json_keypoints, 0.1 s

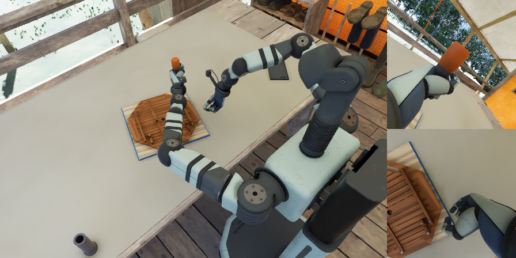R 534 -28 70, 20 82 -54, 5 -56 -83, 6, tips 14 26 90, 15 53 92, 5 37 62, -8 34 55. L 708 -66 190, 23 -97 4, -97 -23 0, 0, tips 30 -53 86, 17 -31 58, 4 -30 57, -8 -28 51. Base. Camera -74 531 994, 48 -39 -79, -66 -75 -4
{"right": {"points": [510.1, -126.3, 134.2, 533.1, -20.8, 80.3, 534.3, -35.2, 58.9], "thumb": [14.5, 26.4, 90.5], "index": [14.7, 52.9, 91.6], "middle": [5.1, 36.8, 62.2], "ring": [-8.3, 33.9, 55.2]}, "left": {"points": [680.0, 50.2, 184.4, 698.3, -68.7, 189.6, 717.8, -64.0, 189.5], "thumb": [29.7, -53.4, 86.3], "index": [16.7, -30.8, 57.7], "middle": [4.5, -30.3, 56.9], "ring": [-7.9, -28.5, 51.3]}, "base": [0.0, 0.0, 0.000]}

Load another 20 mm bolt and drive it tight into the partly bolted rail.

{"right": {"points": [509.9, -126.3, 134.4, 532.8, -20.8, 80.6, 534.1, -35.2, 59.0], "thumb": [14.5, 26.5, 90.5], "index": [14.8, 52.0, 91.5], "middle": [4.8, 37.0, 61.7], "ring": [-8.3, 33.6, 54.5]}, "left": {"points": [680.0, 49.9, 185.2, 698.0, -69.0, 189.9, 718.0, -64.2, 189.9], "thumb": [28.4, -55.4, 85.2], "index": [18.4, -38.4, 47.3], "middle": [4.9, -39.3, 47.8], "ring": [-8.6, -38.3, 45.1]}, "base": [0.0, 0.0, 0.001]}
